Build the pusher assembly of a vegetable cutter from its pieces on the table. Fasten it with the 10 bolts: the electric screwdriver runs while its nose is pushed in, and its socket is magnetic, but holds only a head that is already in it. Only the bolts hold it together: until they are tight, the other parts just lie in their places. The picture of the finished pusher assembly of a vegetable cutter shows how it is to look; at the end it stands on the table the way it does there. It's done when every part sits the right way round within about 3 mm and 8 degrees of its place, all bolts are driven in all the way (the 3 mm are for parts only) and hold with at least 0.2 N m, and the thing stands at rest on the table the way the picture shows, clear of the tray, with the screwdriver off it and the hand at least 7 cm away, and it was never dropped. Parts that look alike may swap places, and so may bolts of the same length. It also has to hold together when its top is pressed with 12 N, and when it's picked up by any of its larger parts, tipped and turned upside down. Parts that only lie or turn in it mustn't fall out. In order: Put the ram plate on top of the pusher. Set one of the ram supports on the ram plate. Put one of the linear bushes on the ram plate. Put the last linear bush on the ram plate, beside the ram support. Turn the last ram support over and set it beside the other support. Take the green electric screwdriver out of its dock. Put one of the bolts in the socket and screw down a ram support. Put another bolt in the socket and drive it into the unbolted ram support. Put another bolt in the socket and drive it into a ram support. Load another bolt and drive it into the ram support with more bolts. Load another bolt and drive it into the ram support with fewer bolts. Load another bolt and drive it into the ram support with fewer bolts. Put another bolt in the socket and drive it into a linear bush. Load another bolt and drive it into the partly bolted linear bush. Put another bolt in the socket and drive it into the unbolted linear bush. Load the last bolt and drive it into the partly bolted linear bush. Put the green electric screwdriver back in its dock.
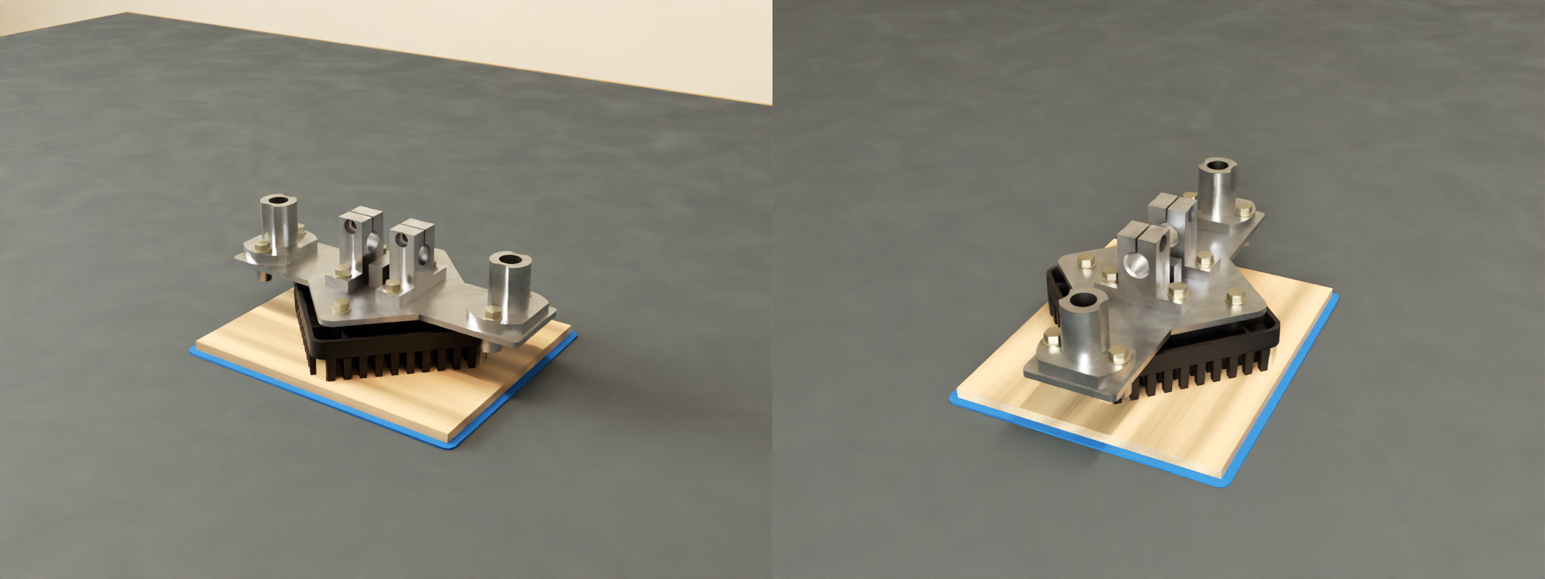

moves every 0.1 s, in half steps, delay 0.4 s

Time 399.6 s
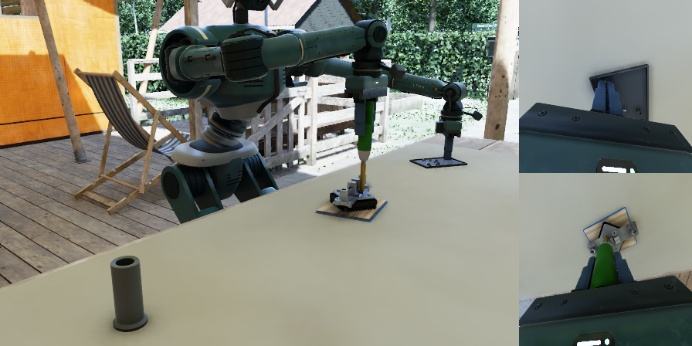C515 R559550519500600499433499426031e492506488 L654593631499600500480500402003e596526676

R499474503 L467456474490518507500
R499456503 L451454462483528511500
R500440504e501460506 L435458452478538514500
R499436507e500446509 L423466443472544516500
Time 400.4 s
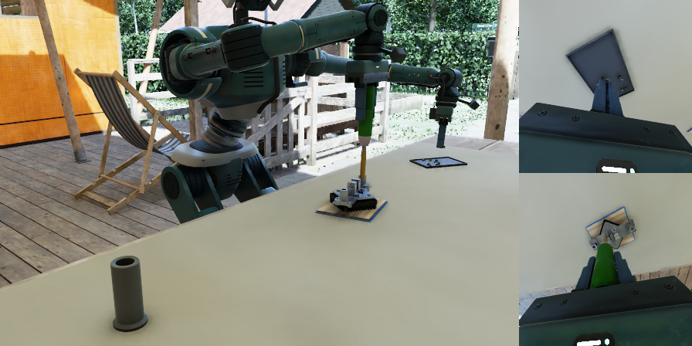C515 R559540519500600499433500426031e492501488 L642581621490599488457484411003e594523680

R487486588 L413490432458546506500
R487490592 L414490434457544504500
R487494588 L416492437454542501500
R487496576 L414494438453542500500
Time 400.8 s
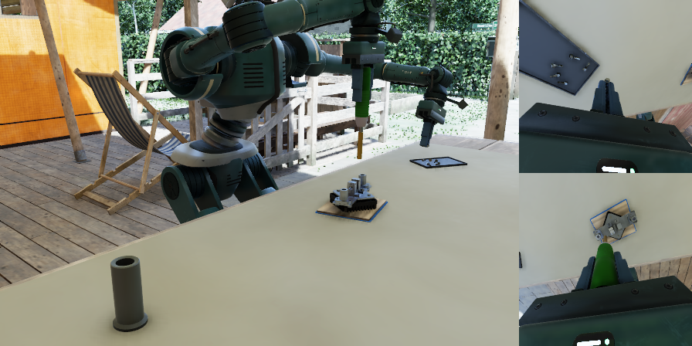C515 R558531528500600499433499426031e493492491 L624577608474592470432460438003e592522683

R490498559 L414494438451538496500
R495498539 L413492436448536495500
R497498520 L415492436447534493500e502520490
R499498507 L419494434446532492500
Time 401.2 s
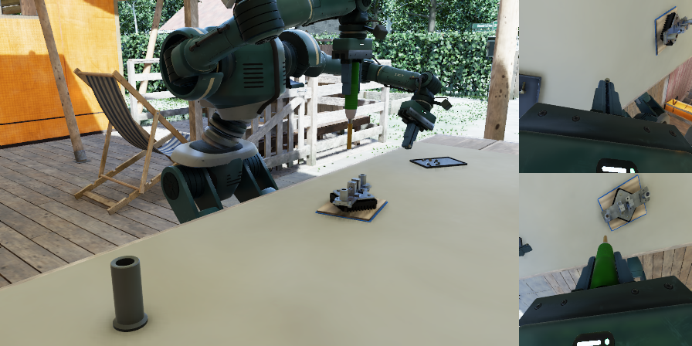C515 R555530547500600499433499426031e499488497 L606575594460579453419446478003e591523684

L420494436448528491500
L417494439445526490500
L414492441444524488500
L414492438444520486500
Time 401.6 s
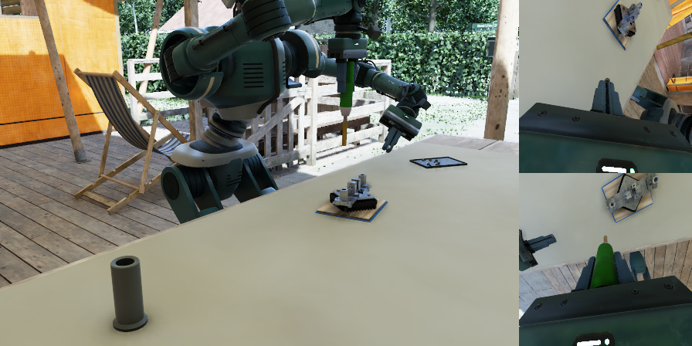C515 R554530554500600499433499426031e503486501 L587573580448560439416449521003e591527683

L421494442448516486500
L429496449453512488500
L447496462463508490500
L466496477474504493500
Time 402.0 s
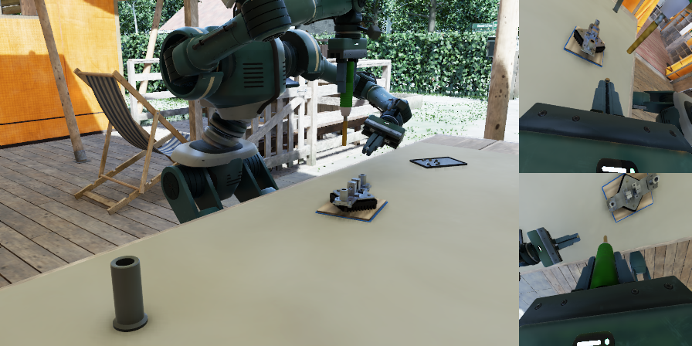C515 R554530554500600499433499426031e503486501 L570572567440538430420471553003e591537679

L483498489487502496500
hold
L499500498
L500500500
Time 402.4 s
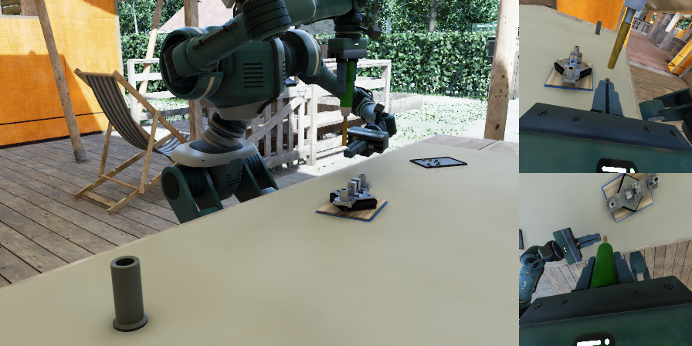C515 R554530554500600499433499426031e503486501 L556571557437521426423497564003e587551673

hold
hold
hold
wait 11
R500500504
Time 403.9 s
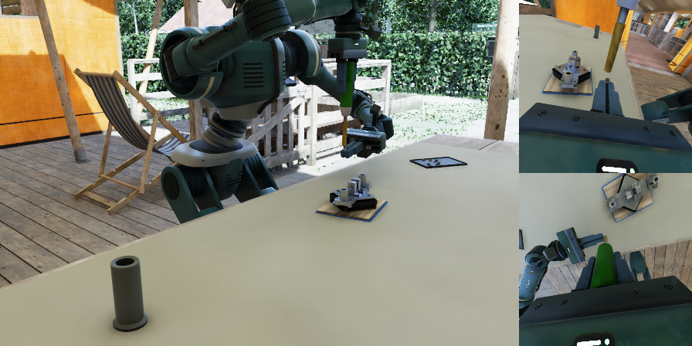C515 R554530554500600499433499426031e503486501 L555571556436519425424500565003e586553672

R502504508
R505504509
R505504511
R505504509
R503506505 L500498500
R500506500
R499506498
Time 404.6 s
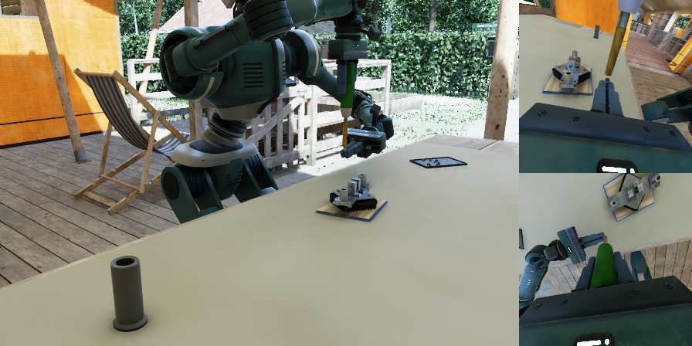C515 R554531556500600499433499426031e504486501 L555571556436519425424500565003e586553672

hold
R500504500500498500500 L500498500498500501500
R500504500500464500500
R499502498500420500500
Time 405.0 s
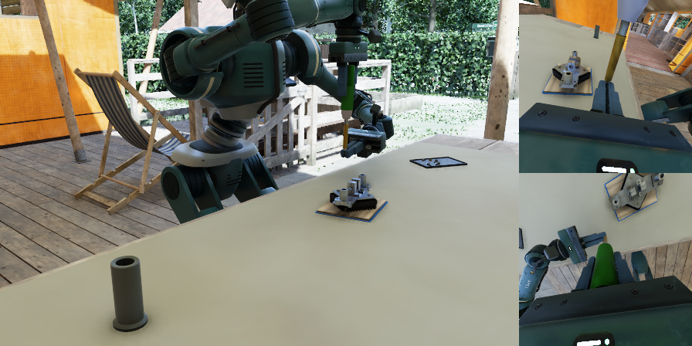C515 R555532557500600499433500426031e505487502 L555571556436519425424500565003e586553672

R499502498500396500500
R499502498500390500500
R499502498500390500500
R499504498500396500500e496498497
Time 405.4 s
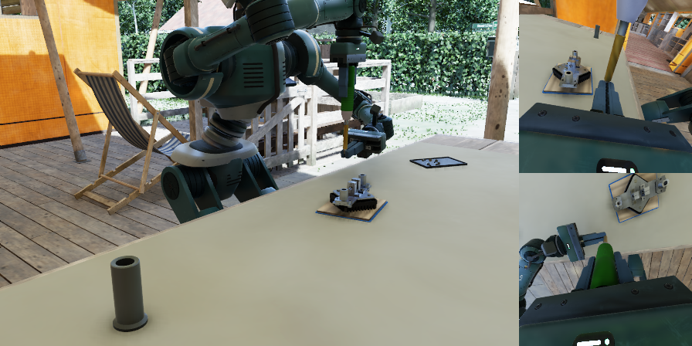C515 R555532556500600500447500415031e505488502 L555571556437519425424500565003e586553672

R499504498500462500500e490476498
R497500499500546500500
R498502501500596500500
R499502503498608501500
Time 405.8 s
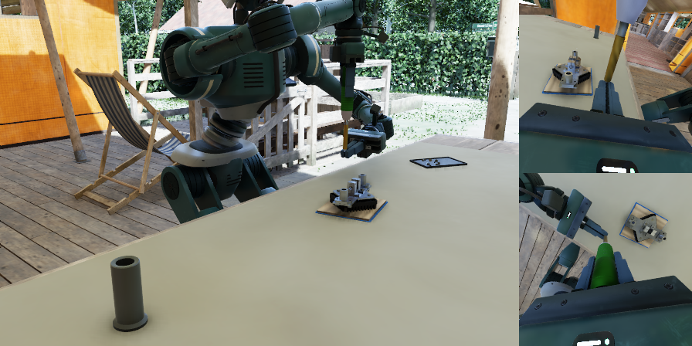C515 R555533556500600500523500403031e506492501 L555571556436519425424500565003e586553672

R502502504498610501500
R502502504500606500500
R501502502500574500500
R500502500500532500500
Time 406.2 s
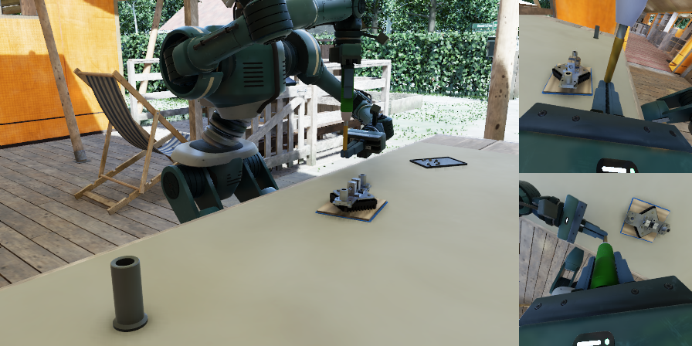C515 R555533556500600500490500401031e504488501 L555571556436519425424500565002e586553671

hold
hold
hold
hold
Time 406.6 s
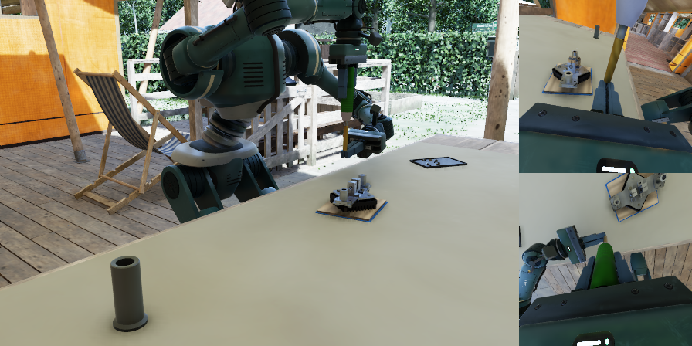C515 R555533557500600499434500425031e503483502 L555571556436519425424500565002e586553672

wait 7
L500498500498500501515
L500500500500500500509
hold
hold
hold
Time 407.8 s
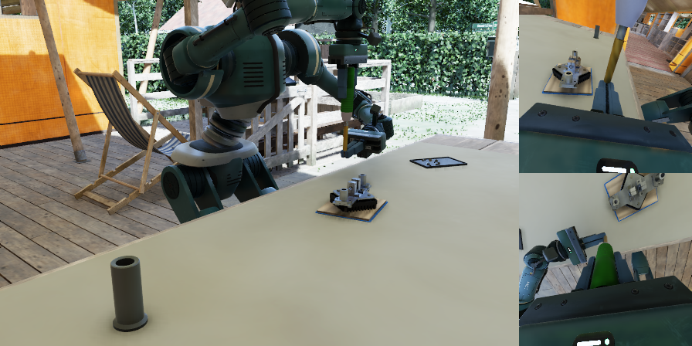C515 R555533556500600500433500426031e503483502 L555571556436519425424500565002e586553672

R500496500 L503500505
R500494500 L507500510
R497492490 L517502520505498502500
R495490478 L528502528513498507503
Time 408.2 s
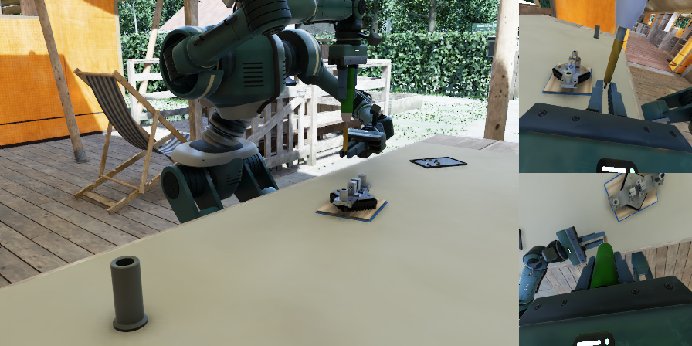C515 R555534556500600499433499426031e503483502 L555571556436519425424500565011e586553671

R494492458 L540504534527494513503
R491498439 L552506536543488518497
R489504422 L560510539559482524500
R487504414 L567514540568476528500
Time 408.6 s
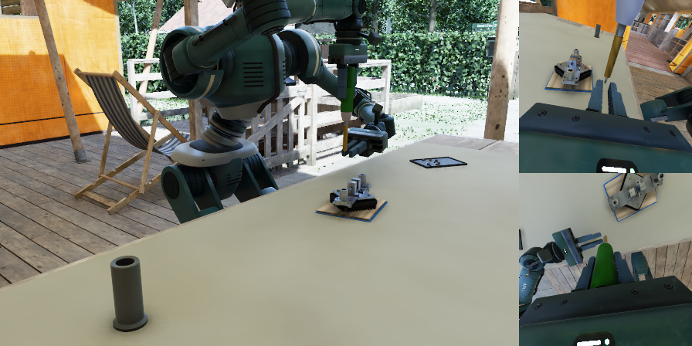C515 R554533555500600500433500426031e503483502 L558571559437520425423497564011e586551674

R486506411 L571514542571470529500
R487508410 L570510545571466529500
R489510418 L570508545570460527500
R488514428 L572506544568454523500
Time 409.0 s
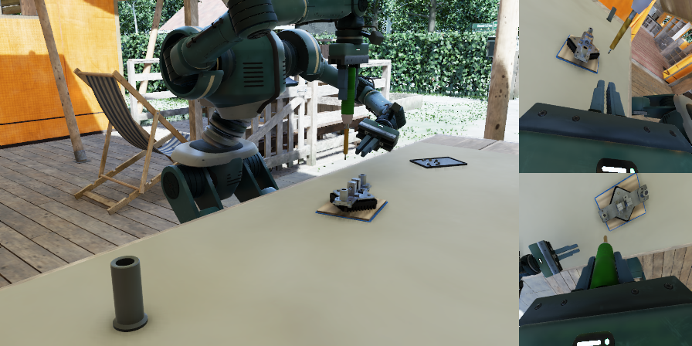C515 R553533541500600500433500426031e496485495 L569572567440536429420465549006e589541678

R488520446 L573506546567450522500
R490524463 L574506548566446520500
R493522481 L577506548564442515500
R496516493 L576506551560438512500
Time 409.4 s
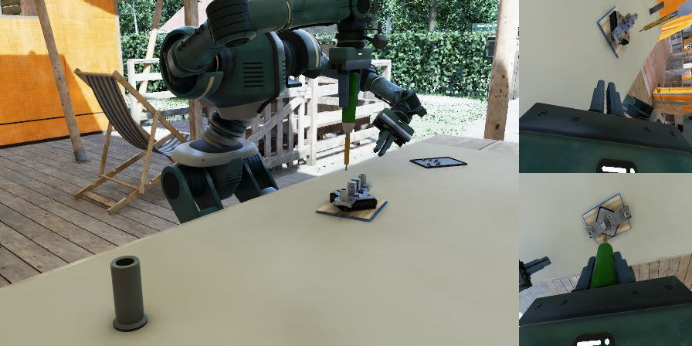C515 R550535523500600500433500426031e486489488 L584575576449560438424435501006e592530681

R498508501 L575506549556436509500
L575508549555432506500
R500500500 L572510548551430503500
L572512548546430499500
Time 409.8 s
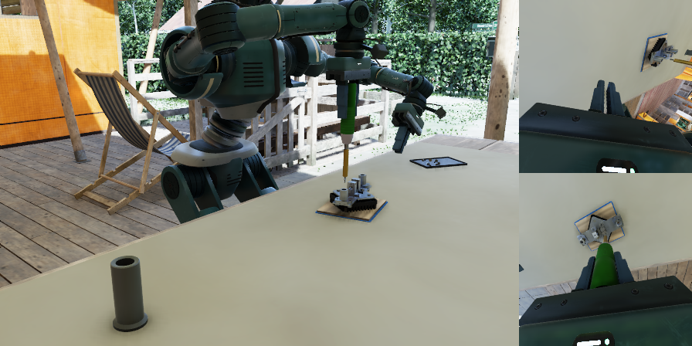C515 R548540516500600500433500426031e481492484 L600576587462580454444440443006e593525681

L573514550545428495500
L576516551540426491500
L571520547535430489500
L563522540529438487500
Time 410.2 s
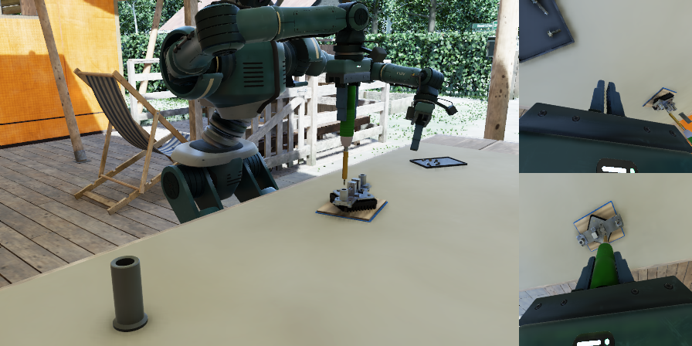C515 R548541516500600500433500426031e481493484 L616577597477593472486468406006e594523680

L548516532522450486500
L531508520514466488500
L517504511508482494500
hold
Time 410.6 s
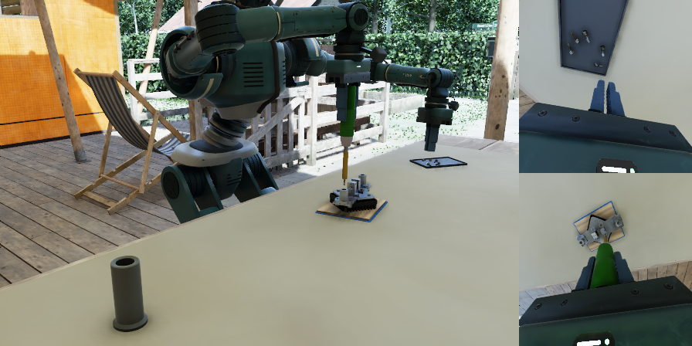C515 R548541516500600500433500426031e481493484 L631581608493599492535495406006e596523677

hold
hold
hold
hold
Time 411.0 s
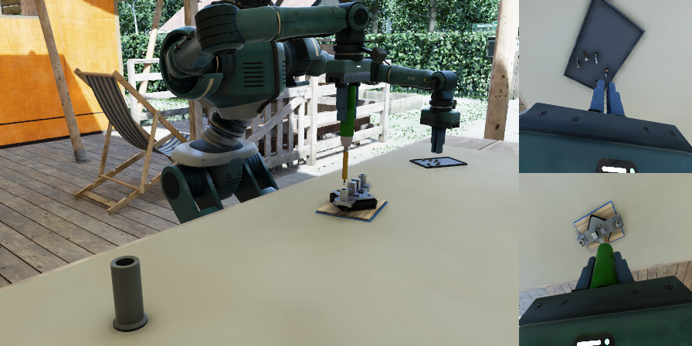C515 R548541516500600500433500426031e481493484 L637583612500600501554500416006e597524674

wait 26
R502498499 L498502501
R504500498 L498506501500498500500
R503502496 L498508501
L502510499498496501500
R499500498 L502510499
R500502500 L502512499500498500500
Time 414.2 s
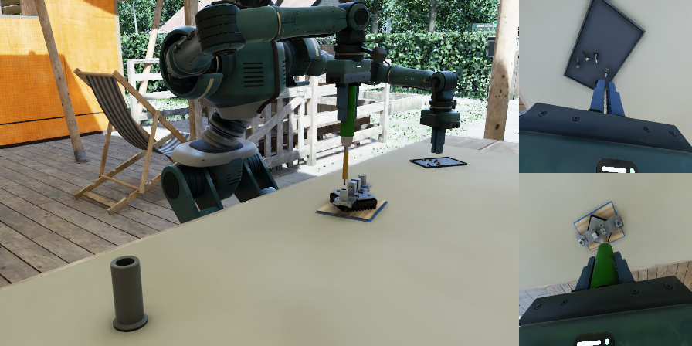C515 R548541516500600500433500426031e481493484 L637583612500600501554500416006e597524674

R500502500 L501512502500498500500
R500502500 L501514502500496500500
R500500500 L501514502
R502502499 L500514500
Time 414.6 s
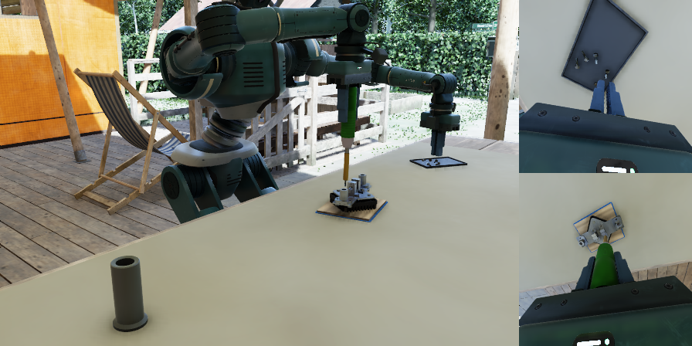C515 R549542516500600500433500426031e481493484 L637585612500600500556500417006e597525674

L500512500
R500500500 L498510501
R500500500 L498510501
L500510500
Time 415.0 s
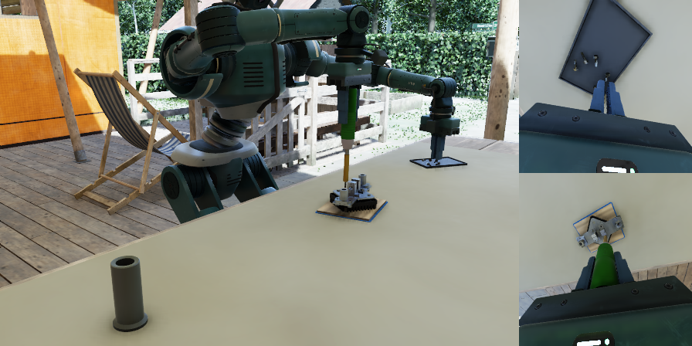C515 R549543516500600500433500426031e481494484 L637588612500600500558500418006e597526674

R500500500 L500510500
R499500498 L500510500
L501506502
R498502501 L504502503
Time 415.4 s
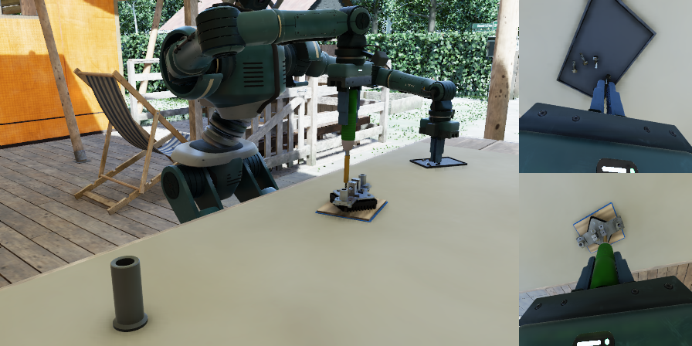C515 R549543515500600500433500426031e481494484 L637591612500600500557500418006e597526674

L507500505
R500504500 L509500504e502492499
R502506499500500500500 L510500506
R501506502 L510500506
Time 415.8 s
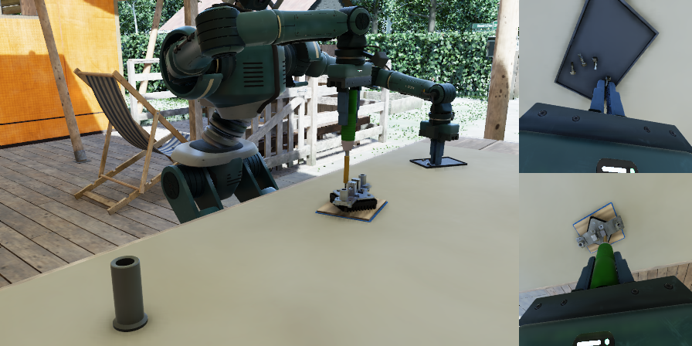C515 R549543515500600500433500426031e481494484 L637592612500600500557500418006e597527674

R501506502 L509502504
R500508500 L509500504
R502510499 L505502502
L502504499
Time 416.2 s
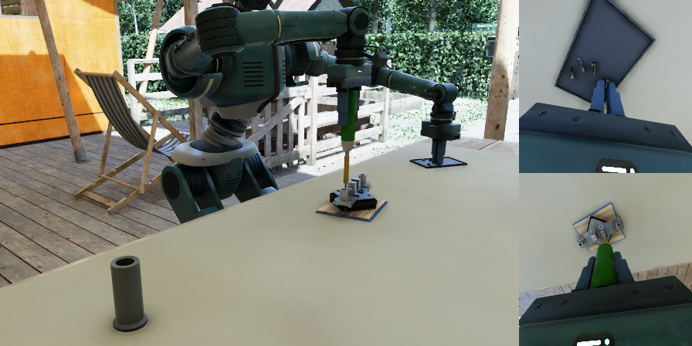C515 R549544515500600500433500426031e481494484 L639592613500600500557500418006e597526674

R502508499 L499508498
R500502500 L498506501
R500504500
R502508499
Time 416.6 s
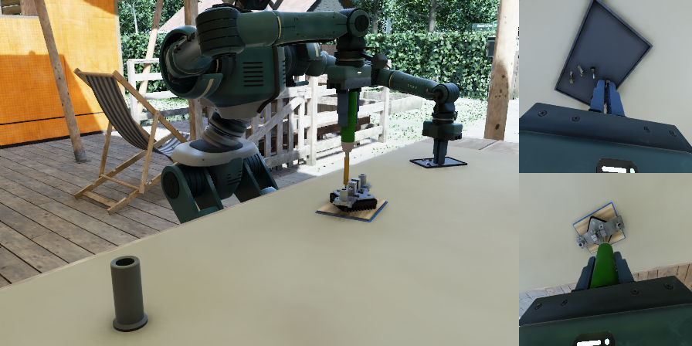C515 R549545516500600500433500426031e481495484 L640593614500600500557500418006e597526674

R502510499
hold
hold
hold
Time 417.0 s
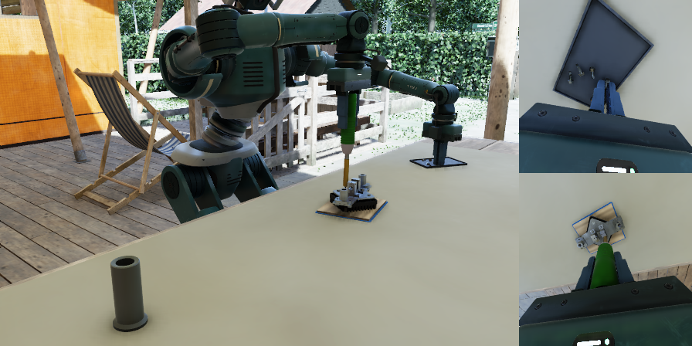C515 R549546516500600499433500426031e481495484 L640593614500600500557500418006e597526673

L498502501500500500494
hold
hold
hold
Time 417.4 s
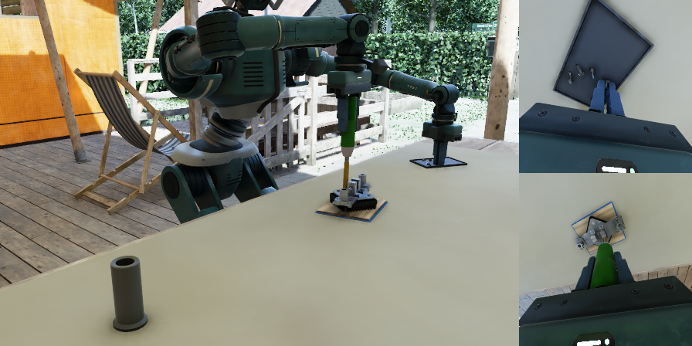C515 R549547515500600500433500426031e481496484 L640593614500600500557500418006e597526674

hold
hold
hold
hold
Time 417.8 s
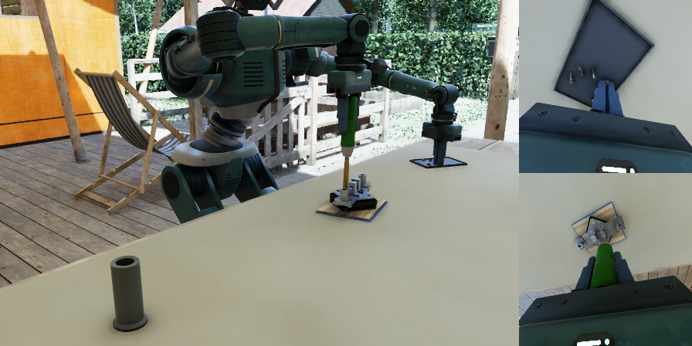C515 R549547516500600500433500426031e481496484 L640593614500600500557500418003e597526674

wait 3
R500504500
R500510500
R500514500
R502514499
hold
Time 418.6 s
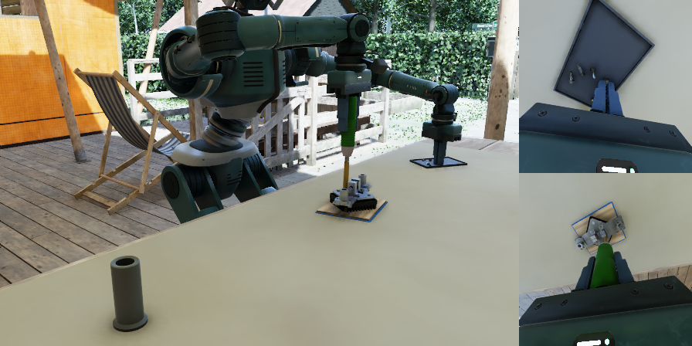C515 R549547515500600500433500426031e481496484 L640593614500600500557500418003e597526674

hold
hold
hold
R497510499
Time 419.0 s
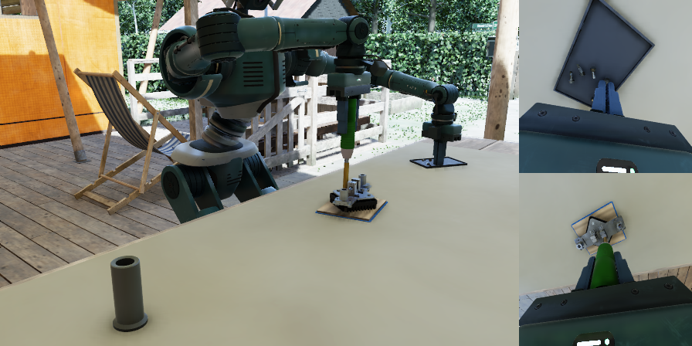C515 R549548516500600500433500426031e481496483 L640593614500600500557500418003e597526674

R497512499
Re502514499
hold
hold
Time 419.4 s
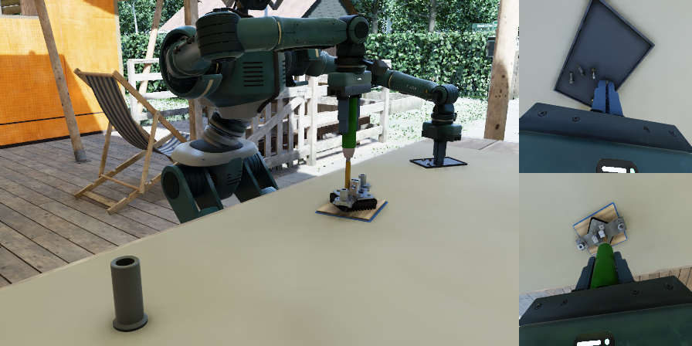C515 R549548516501600500433501426031e481496483 L640593614500600500557500418003e597526674

hold
hold
hold
hold
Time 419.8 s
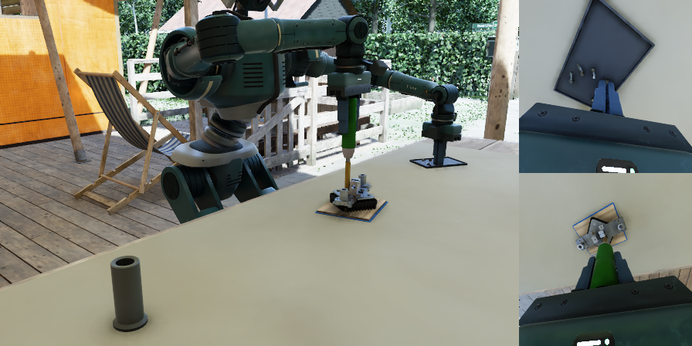C515 R549548516502600500433501426031e481498483 L640593614500600500557500418003e597527674

hold
hold
R497514499
hold
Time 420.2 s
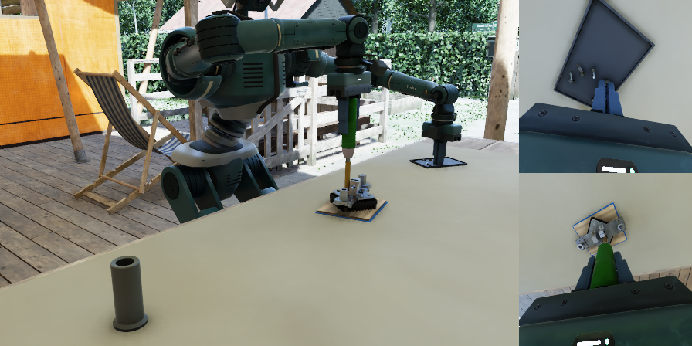C515 R549548516502600500433501426031e481498483 L640593614500600500557500418003e597527674

R497512499
hold
hold
hold
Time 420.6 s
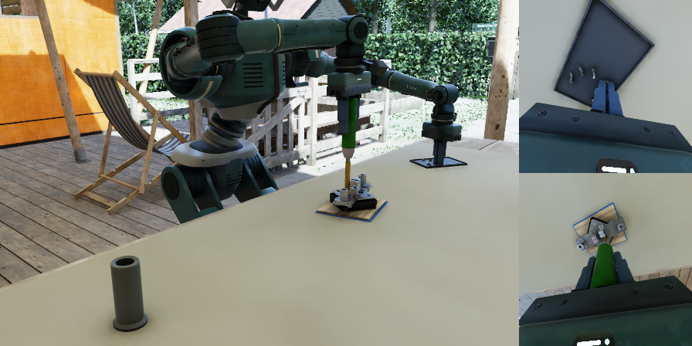C515 R549548516502600500433501426031e481498483 L640593614500600500557500418003e597527674

hold
hold
hold
hold
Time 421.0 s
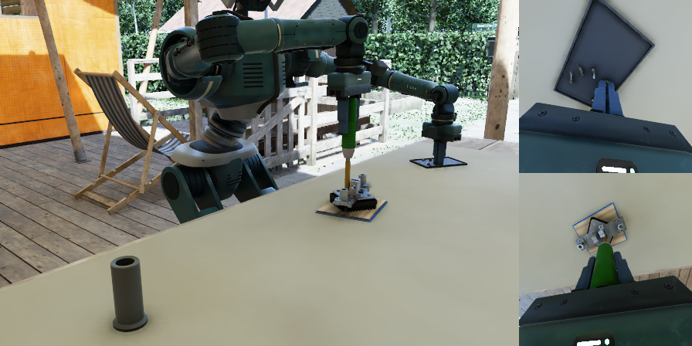C515 R549548516502600500433501426031e481498483 L640593614500600500557500418003e597527674

R497514499
hold
R497512499
hold
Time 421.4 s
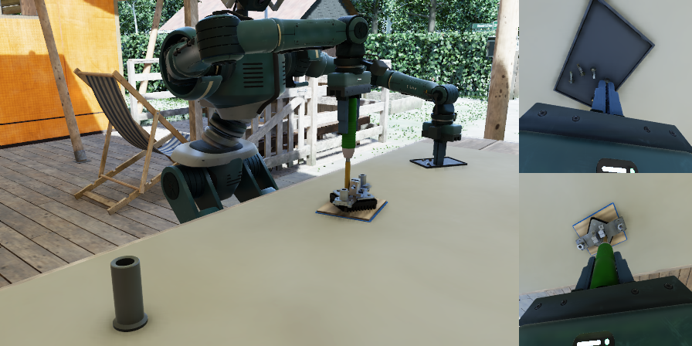C515 R549548516502600500433501426031e481498483 L640593614500600500557500418003e597527674

hold
hold
hold
hold
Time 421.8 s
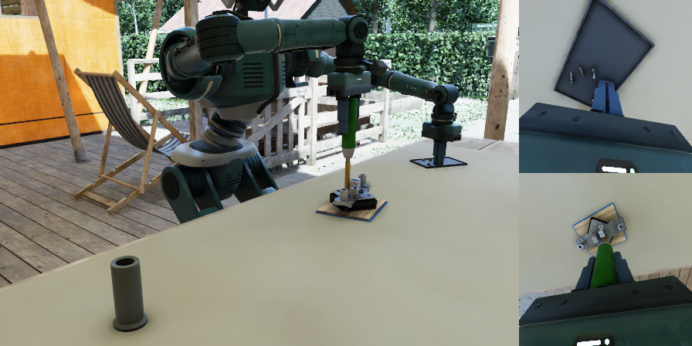C515 R549548516502600499433501426031e481498483 L640593614500600500557500418003e597527674

R497514499
hold
R497512499
hold
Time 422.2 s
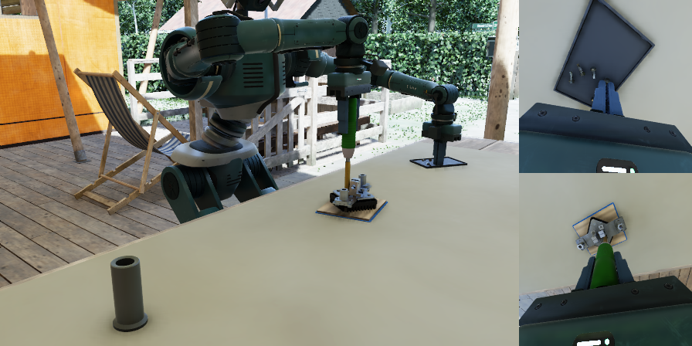C515 R549548516502600500433501426031e481498483 L640593614500600500557500418003e597527674

hold
hold
hold
R497514499
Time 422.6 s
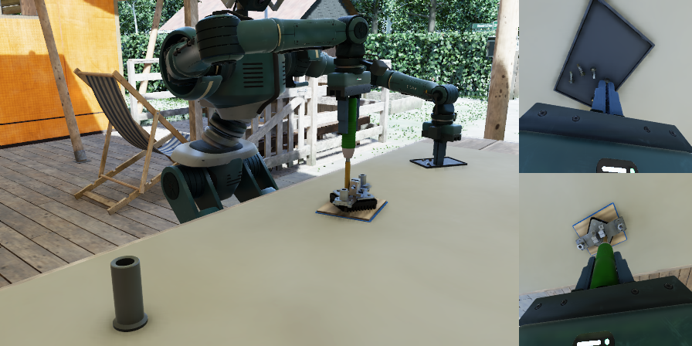C515 R549548516502600499433501426031e481498483 L640593614500600500557500418003e597527674

hold
R497512499
hold
hold
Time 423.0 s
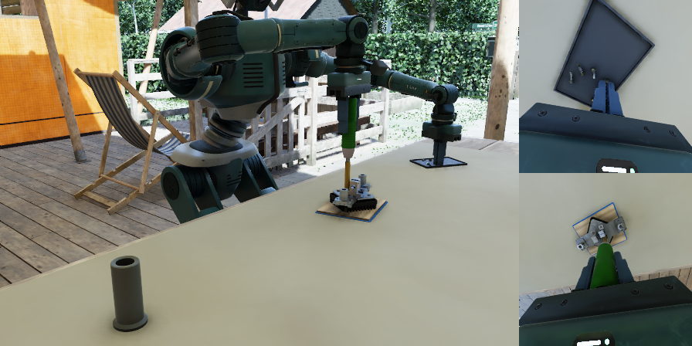C515 R549548516502600500433501426031e481498483 L640593614500600500557500418003e597527674

hold
hold
hold
R497514499
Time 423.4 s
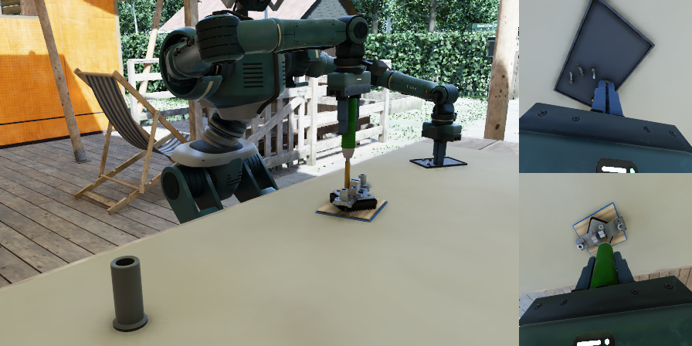C515 R549548516502600500433501426031e481498483 L640593614500600500557500418003e597527674

hold
hold
R499512498
hold
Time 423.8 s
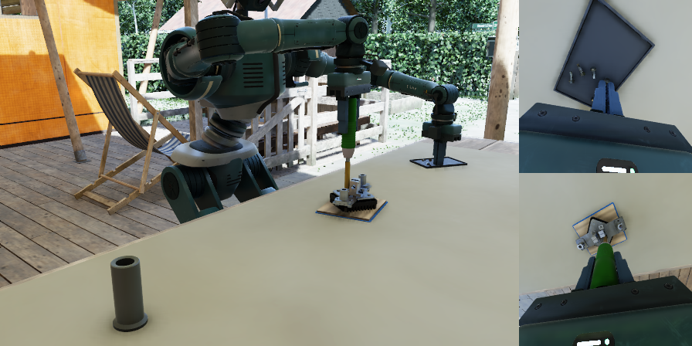C515 R549548516502600500433501426031e481498483 L640593614500600500557500418003e597527674

hold
R497512499
hold
hold
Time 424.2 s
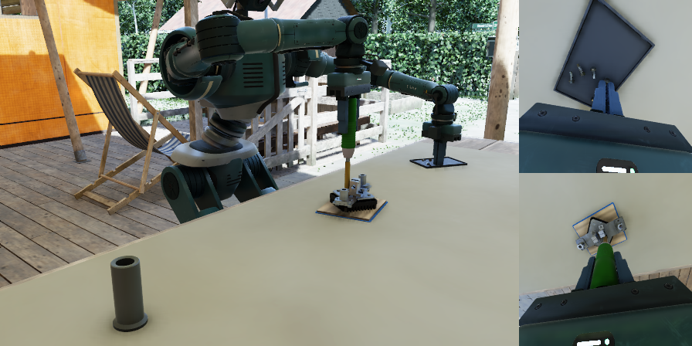C515 R549548516502600500433501426031e481498483 L640593614500600500557500418003e597527674

hold
hold
R497514499
hold
